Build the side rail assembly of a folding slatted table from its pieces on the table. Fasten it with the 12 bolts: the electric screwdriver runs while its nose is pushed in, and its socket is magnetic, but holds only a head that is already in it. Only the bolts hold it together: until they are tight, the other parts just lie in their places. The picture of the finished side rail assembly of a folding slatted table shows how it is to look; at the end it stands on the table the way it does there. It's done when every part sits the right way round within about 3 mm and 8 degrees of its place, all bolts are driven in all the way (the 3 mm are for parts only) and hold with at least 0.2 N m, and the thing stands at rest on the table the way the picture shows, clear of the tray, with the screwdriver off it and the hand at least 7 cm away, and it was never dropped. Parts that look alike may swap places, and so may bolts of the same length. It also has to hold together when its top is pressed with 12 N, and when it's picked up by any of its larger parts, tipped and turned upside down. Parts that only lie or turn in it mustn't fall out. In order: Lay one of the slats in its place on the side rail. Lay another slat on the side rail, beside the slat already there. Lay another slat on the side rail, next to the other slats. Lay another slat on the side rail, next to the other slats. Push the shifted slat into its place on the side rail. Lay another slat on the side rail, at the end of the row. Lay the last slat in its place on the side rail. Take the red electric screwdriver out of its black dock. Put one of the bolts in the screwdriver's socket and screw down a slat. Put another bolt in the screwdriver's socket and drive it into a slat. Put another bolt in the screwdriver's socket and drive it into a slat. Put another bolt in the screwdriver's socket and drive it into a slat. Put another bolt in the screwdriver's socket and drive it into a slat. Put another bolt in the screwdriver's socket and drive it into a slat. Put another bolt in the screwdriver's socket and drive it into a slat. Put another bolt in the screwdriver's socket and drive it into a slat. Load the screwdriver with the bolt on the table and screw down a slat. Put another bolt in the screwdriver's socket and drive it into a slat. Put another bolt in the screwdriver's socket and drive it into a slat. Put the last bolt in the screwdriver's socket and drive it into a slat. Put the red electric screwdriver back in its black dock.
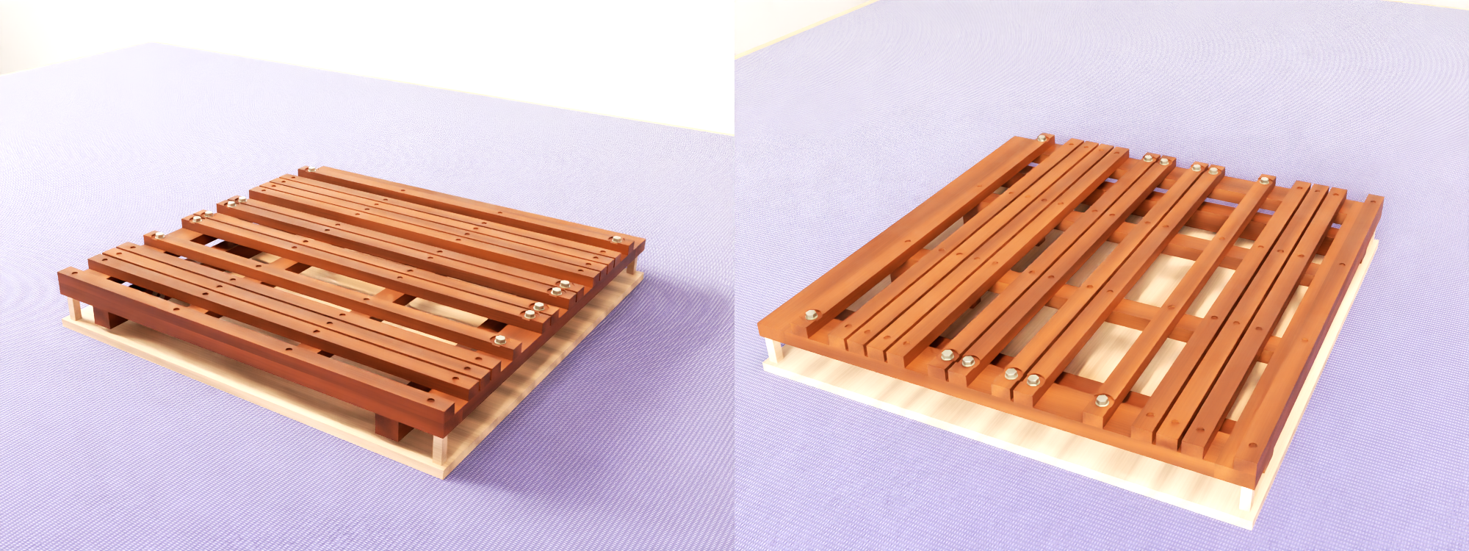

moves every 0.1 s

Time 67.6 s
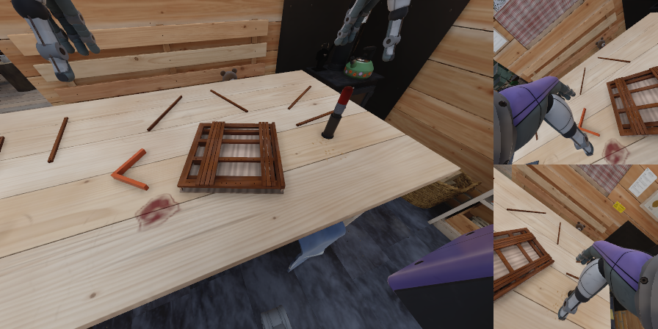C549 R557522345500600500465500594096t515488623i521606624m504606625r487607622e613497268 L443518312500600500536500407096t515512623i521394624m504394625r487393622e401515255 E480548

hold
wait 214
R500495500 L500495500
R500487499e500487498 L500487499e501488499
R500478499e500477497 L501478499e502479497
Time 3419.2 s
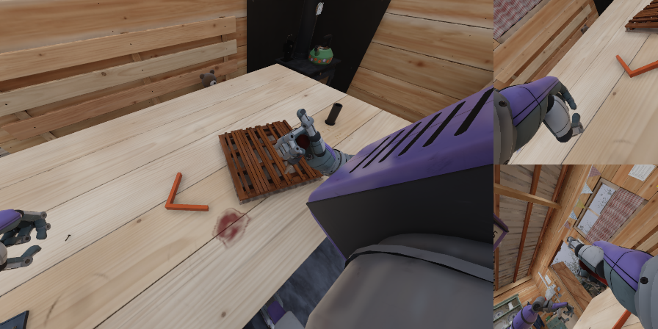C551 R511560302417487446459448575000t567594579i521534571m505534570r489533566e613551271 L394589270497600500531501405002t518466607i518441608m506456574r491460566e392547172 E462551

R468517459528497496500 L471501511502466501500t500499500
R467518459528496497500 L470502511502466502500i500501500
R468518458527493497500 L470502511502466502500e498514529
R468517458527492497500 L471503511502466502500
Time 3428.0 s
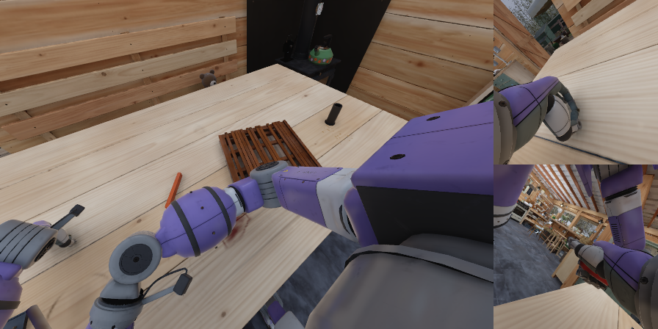C551 R447601214489581442485441421000t567594579i521534570m505534570r489533566e513585303 L371625281493600502594508467000t518460604i520447606m507456563r490458556e398571196 E462551

Li500504498
hold
hold
Lt500498500i500502499m500500501r500500501
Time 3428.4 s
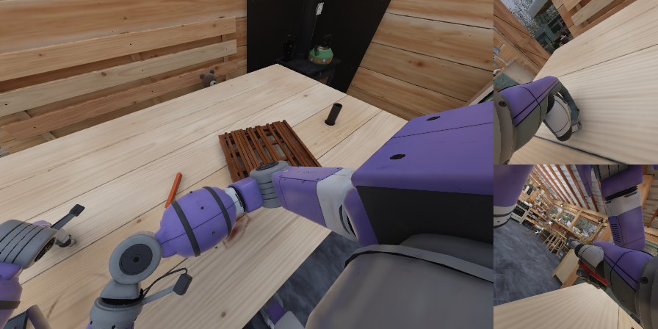C551 R447601214489581442485441421000t567594579i521534570m505534570r489533566e513585303 L371625281493600502594508467000t518460604i519447606m507455563r490457556e398571196 E462551

L500502499m500500502r500501502
L500500499m500501503r500501503
L499498499
L499495500m500500502
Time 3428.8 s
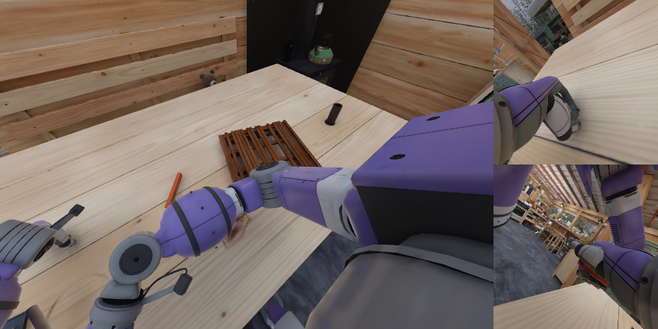C551 R447601214489581442485441421000t567594579i521534570m505534570r489533566e513585303 L371625281493600502594507467000t517460605i519447607m507456565r490458558e398571195 E462551

L500493500r500500501
L501492500i501503499
L501493500t501497499i501504498
Li501505498m500500499r500500499
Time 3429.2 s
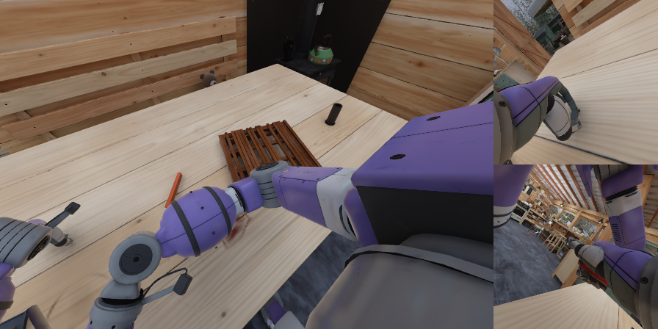C551 R448601214489581442485441421000t567594579i521534570m505534570r489533566e513585303 L371622280493600502594507467000t518460605i519447607m507456566r490458559e398570195 E462551

Lt501496498i501505497r500500498
Lt501495498m500500498r500499498
Li501506497m500500498r500499498
hold
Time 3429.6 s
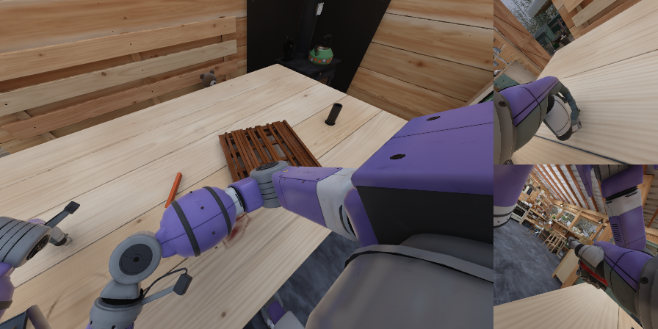C551 R448601214489581442485441421000t567594579i521534570m505534570r489533566e513585303 L371622281493600502594507467000t518460605i520447607m507456565r490457557e398570195 E462551

Lm500499498
hold
hold
E504500
Lr500500499 E520498
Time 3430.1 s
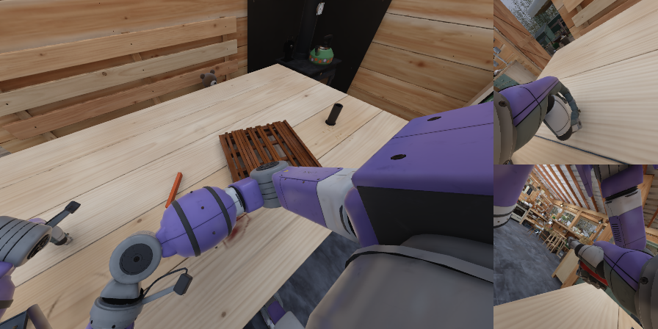C551 R447601214489581442485441421000t567594579i521534570m505534570r489533566e513585303 L372622281493600502594507467000t518460606i520448608m507455563r490457556e398570196 E462551

E547495
E580492
E610488
E634486
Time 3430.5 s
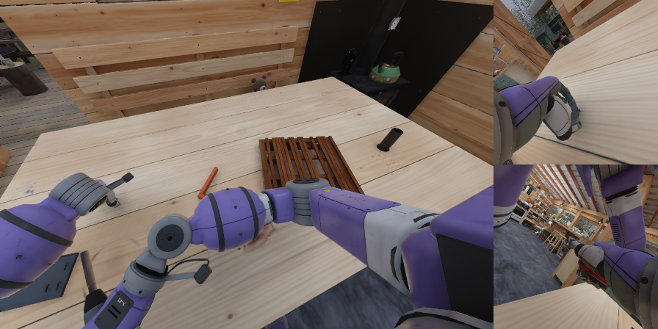C549 R446603230473581448463441428000t567594579i521534570m505534570r489533566e534587297 L392624315494600504581507442000t518460606i520448608m507455563r490457555e393572226 E482549

E649484
E654484
E647485
E629487
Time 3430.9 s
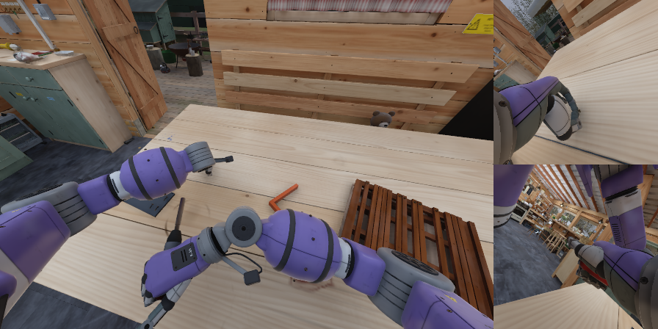C546 R455601259448581473428441463000t567594579i521534570m505534570r489533566e565585261 L461622359497600507532507406000t518460606i520448608m507455563r490457555e409570286 E518545

E602489
E567493
hold
hold
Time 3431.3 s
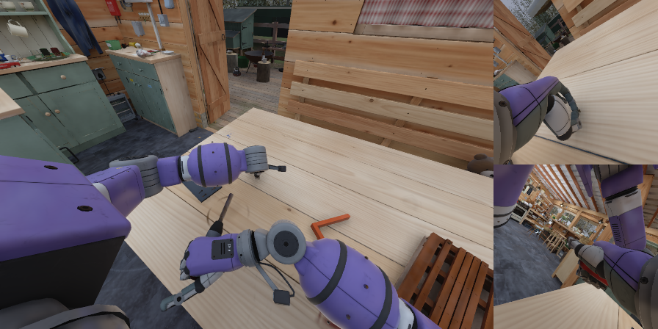C543 R470603273441581494420441491000t567594579i521534570m505534570r489533566e574587236 L511624365500600507496507400000t518460606i520448608m507455563r490457555e437572315 E535544

hold
hold
hold
Li501505496
hold
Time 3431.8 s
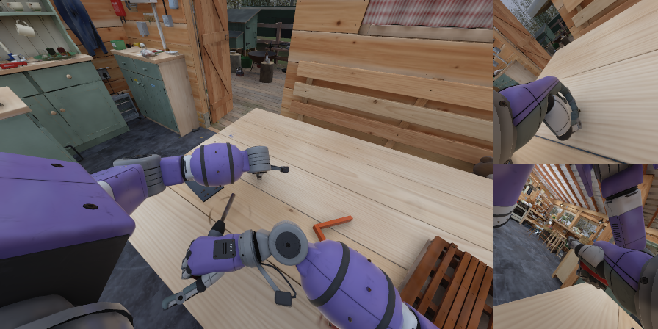C543 R470603273441581495419441493000t567594579i521534570m505534570r489533566e574587234 L513624364500600507494507400000t518460606i520448608m507455563r490457555e439572316 E536544

hold
hold
hold
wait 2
L500495500
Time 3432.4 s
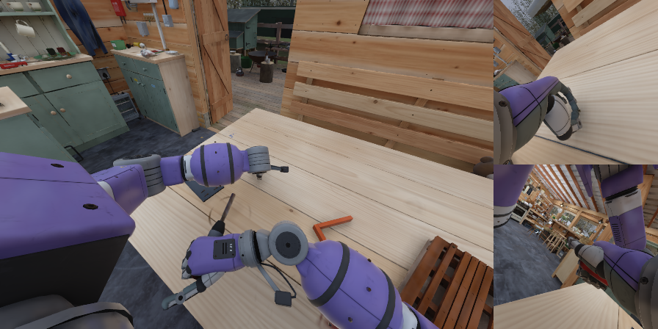C543 R470603273441581495420441493000t567594579i521534570m505534570r489533566e574587234 L513624364500600507494507400000t518460606i521448608m507455563r490457555e439572316 E536544

L501489500
L500479499500502500500
L499471497500506501500
L497470494499513503500e486481506
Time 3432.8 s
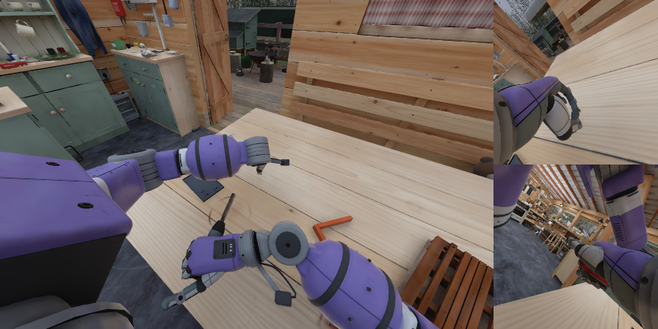C543 R470603273441581495420441493000t567594579i521534570m505534570r489533566e574587234 L513614363500600507488507401000t518460606i521448608m507455563r490457555e437569317 E536544

L495476490498519504500
L493483488498522504500
L494487488498522504500
L495489489498521504500
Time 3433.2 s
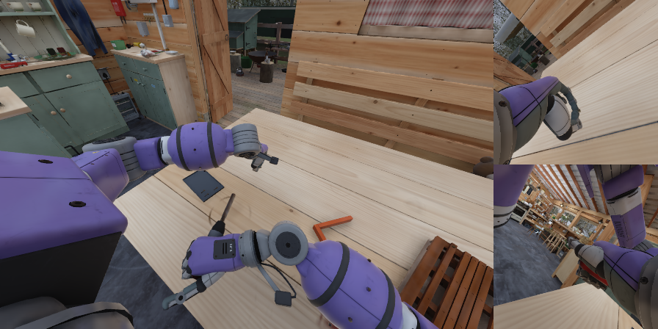C543 R470603273441581495420441493000t567594579i521534570m505534570r489533566e574587234 L511607359495600506458503409000t518460606i521448608m507455563r490457555e429561318 E536544

L495489490497520504500
L496490491497519504500
L496490491497519503500
L496490490498518503500
